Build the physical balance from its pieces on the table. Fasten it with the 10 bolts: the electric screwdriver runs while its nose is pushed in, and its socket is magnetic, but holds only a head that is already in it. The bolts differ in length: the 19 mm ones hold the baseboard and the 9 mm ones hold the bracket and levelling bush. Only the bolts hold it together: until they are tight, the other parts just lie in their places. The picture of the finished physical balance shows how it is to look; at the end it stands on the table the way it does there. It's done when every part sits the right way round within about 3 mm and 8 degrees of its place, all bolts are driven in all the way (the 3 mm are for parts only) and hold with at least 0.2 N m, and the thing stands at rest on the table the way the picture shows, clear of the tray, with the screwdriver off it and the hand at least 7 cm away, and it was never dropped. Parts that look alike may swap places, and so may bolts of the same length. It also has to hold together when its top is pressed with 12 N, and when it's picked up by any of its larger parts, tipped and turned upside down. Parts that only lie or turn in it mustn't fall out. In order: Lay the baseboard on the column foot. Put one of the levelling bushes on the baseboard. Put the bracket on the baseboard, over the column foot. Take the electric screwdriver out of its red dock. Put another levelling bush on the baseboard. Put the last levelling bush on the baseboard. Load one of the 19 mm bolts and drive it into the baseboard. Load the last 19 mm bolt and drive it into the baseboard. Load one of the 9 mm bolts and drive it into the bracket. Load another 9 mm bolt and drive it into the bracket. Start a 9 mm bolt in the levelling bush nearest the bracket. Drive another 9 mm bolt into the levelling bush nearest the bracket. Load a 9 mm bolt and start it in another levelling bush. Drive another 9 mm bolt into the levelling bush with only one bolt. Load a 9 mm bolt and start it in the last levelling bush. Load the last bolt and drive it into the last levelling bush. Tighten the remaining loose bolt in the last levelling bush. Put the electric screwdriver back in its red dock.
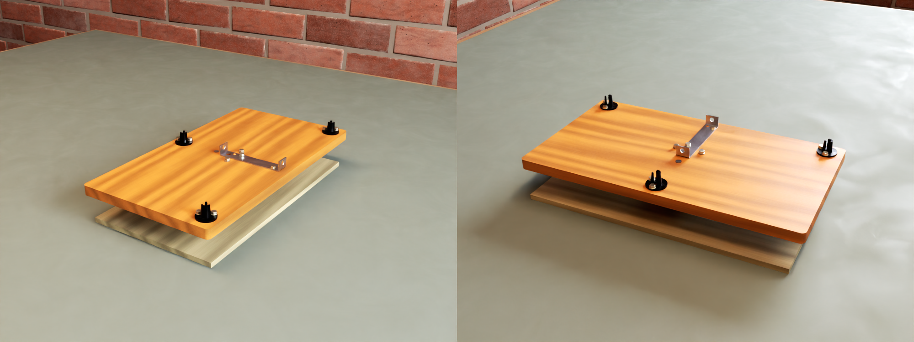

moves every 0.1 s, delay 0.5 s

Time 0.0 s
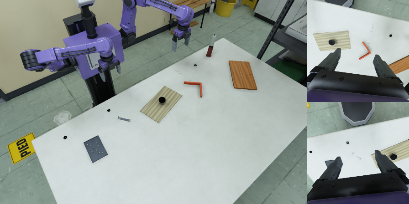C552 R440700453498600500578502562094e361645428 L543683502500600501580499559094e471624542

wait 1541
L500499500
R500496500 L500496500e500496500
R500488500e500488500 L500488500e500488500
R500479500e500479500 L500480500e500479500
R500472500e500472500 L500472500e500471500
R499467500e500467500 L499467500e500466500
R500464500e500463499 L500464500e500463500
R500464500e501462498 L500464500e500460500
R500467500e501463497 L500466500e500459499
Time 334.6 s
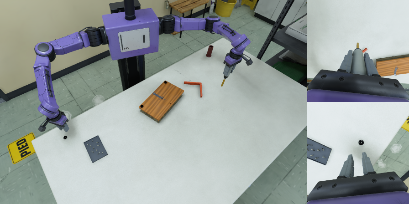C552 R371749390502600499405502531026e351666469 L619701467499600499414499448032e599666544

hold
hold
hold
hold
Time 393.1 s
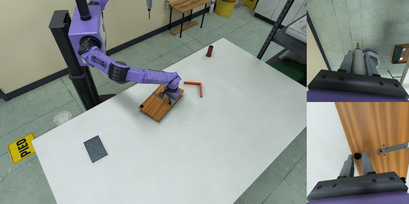C552 R533751445500600497429502571026e460657421 L493696670501600499535498406032e413663666

R503494520501544500500 L494499440499504501500
R503494522500544499500 L494499440499504500500
R503495524500544499500e510486519 L494499440500504500500
R503496525500544500500 L494498441500503500500
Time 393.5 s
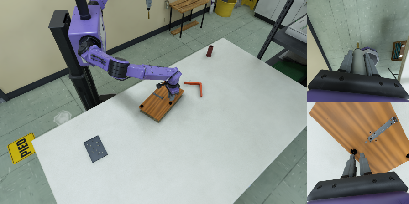C552 R533747449499600497467502594016e461653424 L491690656501600499530499405032e414661665

R503496526501544500500 L494498442500503500500
R504496525500543500500 L494499442499504500500e523492489
R503495524500541500500e508488524 L493500442499504500500
R502496521500535500500 L493500442499504500500
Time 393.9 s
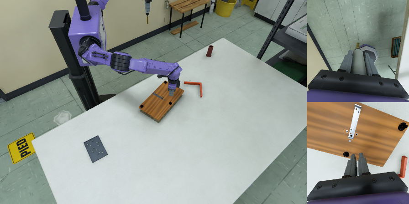C552 R533744456498600498522502598011e464648430 L489690634501600499526499403032e417660664

R501497516500526499500 L494501442500504500500
R501498510500516499500 L495500442500504500500
R501499504500508500500 L494500442500504500500e531490475
L493500441499503500500
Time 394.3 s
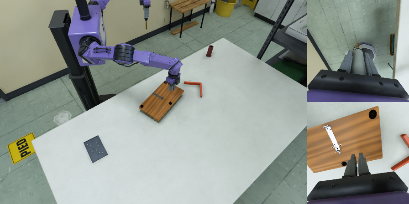C552 R534743465498600499570502571011e468642438 L487689613501600499521499402032e424656661

L494503441499504500500
L495509446
L496519455499503500500
L497525469e519512483
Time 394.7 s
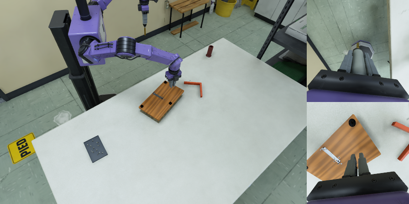C552 R534742472498600499591502541011e470639445 L485690590500600500516500401032e438651651

L498525484
L499518494
L500509499
R499500500
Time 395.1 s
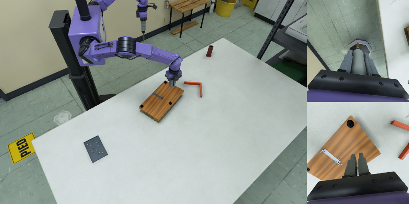C552 R534742472498600500592502539011e470639445 L483692570500600500512500401032e448649641

hold
hold
hold
hold
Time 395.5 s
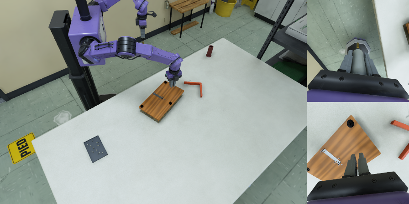C552 R534742472498600500592502539011e470639445 L483700564500600499511499401032e451653639

hold
hold
hold
B500500498
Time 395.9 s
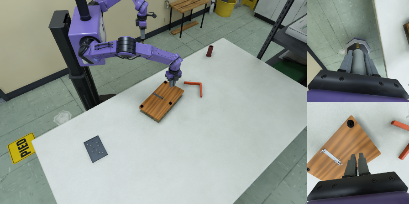C552 R534742472498600500592502539011e470639445 L483701564500600499511499401032e451653639

R498499496500501500500 L500499498500501500500 B500500491
R496499490500502500500 L501499493500502500500 B500500481
R492500481500503500500 L503499487500504500500 B500500471
R489501475501504500500 L503499482501505500500 B500500462
R487500473501505500500e487497481 L503499481500505499500 B500500453
R486500475500505500500 L502499482500505499500 B500500445
R485499478500505500500 L501498483500504499500 B500500438
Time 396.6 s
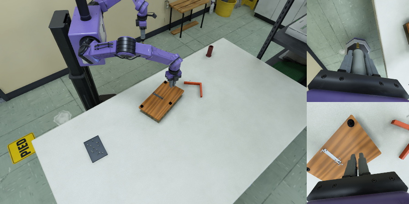C552 R534742471498600500592502538011e469639444 L483701563500600498510498400032e452653638

R485500481500504500500 L500498485500504500500e507503485 B500500431
R486499483500504500500 L499499486500504500500 B500500426
R487500485500504500500 L498499488500504500500 B500500422
R488500489 L498499490 B500500419
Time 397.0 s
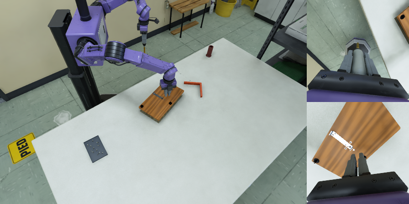C552 R520742444498600501598502521011e450638427 L487701544500600499491499400032e470653621

R489500492499502500500 L498498492500502500500 B500500417
R492499495 L497499495 B500500416
R494499497500501500500 L498499497499501500500 B500500416
R498499499500501500500 B500500418
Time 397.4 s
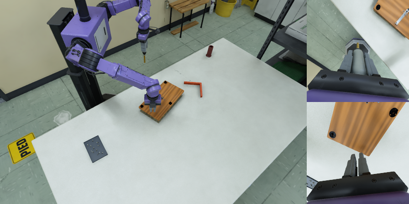C552 R497742417498600501600502499011e429637416 L487700522500600499469499405032e484653602

R501499501 L500499501 B500500422
R506499503500499500500 L501499504500499500500 B500500426
R509499504500498500500 L503499507 B500500431
R512499504e508504499 L505499508500498500500 B500500437
